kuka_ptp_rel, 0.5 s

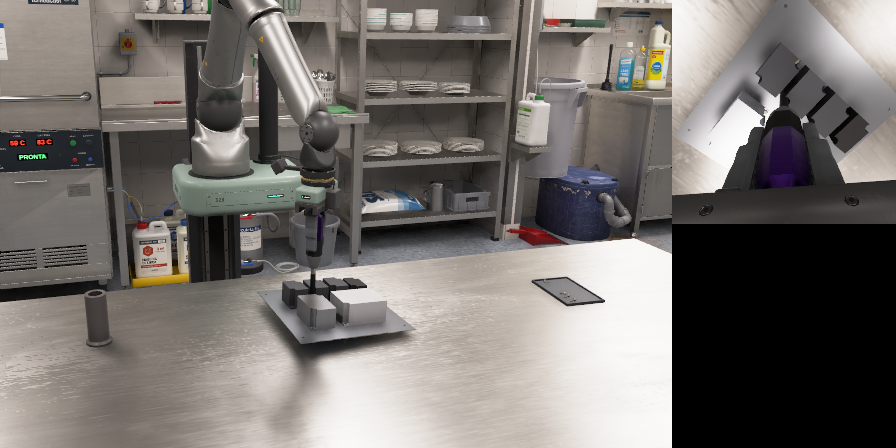R joints 2 36 20 111 -21 37 -19, 503 107 163, -2 -2 -100, -77 64 0, 31. Torso joints 584. Base. Camera 1755 -285 595, -90 31 -29, 32 95 2

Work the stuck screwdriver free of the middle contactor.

GRIP(20.7)
